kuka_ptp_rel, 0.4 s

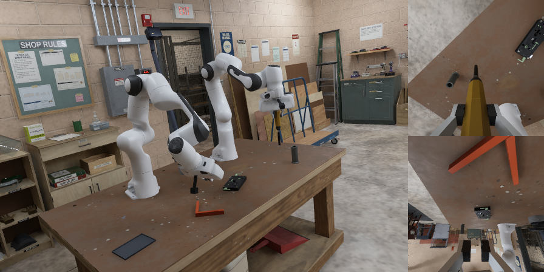R joints 19 17 -27 125 51 68 37, 560 -316 170, -15 64 -75, -98 -22 0, 13. L joints -48 -12 55 124 11 63 -38, 564 276 344, 0 0 -100, -63 -78 0, 28. Camera 1510 -1163 643, -73 66 -21, 69 72 -13

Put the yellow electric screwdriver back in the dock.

L: PTP_REL {A1 -3.01, A2 -0.42, A3 -6.97, A4 1.13, A5 -0.76, A6 0.21, A7 -9.66}
L: GRIP(0.1)
